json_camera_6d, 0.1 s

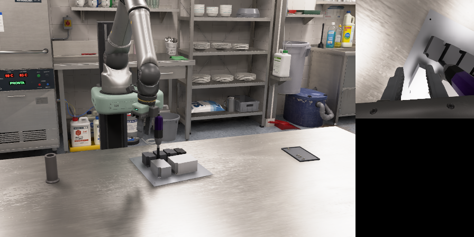R -126 53 1344, -12 92 36, 56 -24 80, 34. Base. Camera 595, 2 -96 -29
{"arm": {"position": [-0.126, 0.053, 1.344], "rotation": [-0.822, -0.297, 0.485, 0.556, -0.238, 0.797], "gripper": 0.034}, "base": [0.000, 0.000, 0.000]}

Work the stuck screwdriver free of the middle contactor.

{"arm": {"position": [-0.130, 0.050, 1.347], "rotation": [-0.646, -0.485, 0.589, 0.735, -0.189, 0.651], "gripper": 0.034}, "base": [0.000, 0.000, 0.000]}
